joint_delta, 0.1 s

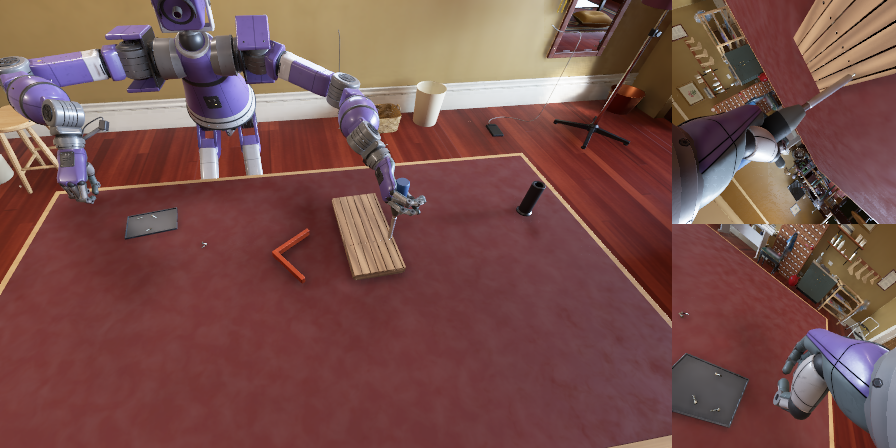R joints 128 76 -96 123 61 -65 55, 509 -281 140, 1 0 -100, 100 0 1, 2, tips 18 34 106, 19 60 108, 7 44 74, -10 40 66. L joints 96 61 -57 70 26 -39 -39, 695 577 187, 41 87 -27, -84 47 25, 0, tips 18 -66 115, 21 -75 125, 4 -43 121, -13 -61 121. Torso joints 333. Base. Camera 1299 254 789, -67 12 -73, 16 99 2

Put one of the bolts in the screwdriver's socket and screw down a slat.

R500500500500500500500499t500500500i500500500m500500500r500500500 L500499500498503501500500t503472477i500509499m501506497r500500500 B500500500
